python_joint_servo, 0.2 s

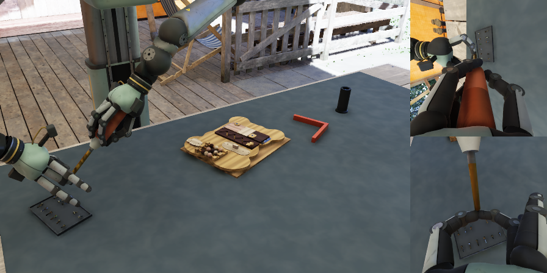R joints 52 52 -70 52 -72 33 83, 522 -348 102, 0 70 -71, 100 0 0, 0, tips 0 -8 128, 23 93 137, 0 6 130, -23 86 141. L joints 73 1 -99 72 -35 2 67, 519 -256 186, 2 -69 -73, -1 73 -69, 27, tips 0 17 144, 23 -2 146, 0 -27 146, -23 -3 146. Torso joints 841. Base. Camera 1332 -454 644, -74 45 -50, 52 85 0
right.servo_j([0.912, 0.899, -1.218, 0.909, -1.261, 0.584, 1.455])
right.gripper.move(0.000)
right.move_thumb(0.000, -0.008, 0.128)
right.move_index(0.023, 0.093, 0.137)
right.move_middle(0.000, 0.006, 0.130)
right.move_ring(-0.023, 0.086, 0.141)
left.servo_j([1.267, 0.021, -1.720, 1.256, -0.613, 0.030, 1.165])
left.gripper.move(0.027)
left.move_thumb(0.000, 0.017, 0.144)
left.move_index(0.023, -0.002, 0.146)
left.move_middle(0.000, -0.027, 0.146)
left.move_ring(-0.023, -0.003, 0.146)
torso.move(0.841)
base.move(0.000, 0.000, 0.000)

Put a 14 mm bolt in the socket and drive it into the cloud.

right.servo_j([0.912, 0.900, -1.214, 0.918, -1.260, 0.583, 1.460])
right.move_thumb(0.000, -0.005, 0.126)
right.move_middle(0.000, 0.003, 0.129)
right.move_ring(-0.023, 0.086, 0.142)
left.servo_j([1.260, 0.013, -1.724, 1.248, -0.608, 0.025, 1.161])
left.gripper.move(0.012)
left.move_thumb(0.000, -0.002, 0.135)
left.move_index(0.023, -0.002, 0.145)
left.move_middle(0.000, -0.004, 0.137)
left.move_ring(-0.023, -0.002, 0.146)
